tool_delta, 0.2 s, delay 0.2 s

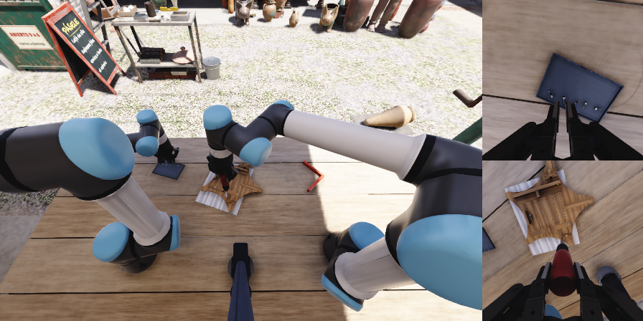R -63 608 372, 0 100 -2, 82 -1 -57, 34. L -367 787 574, 5 100 -4, -99 5 -13, 10. Camera 855, 0 81 59, 100 0 0

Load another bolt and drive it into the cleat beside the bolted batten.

R500500499500500500466 L500500506495495504500
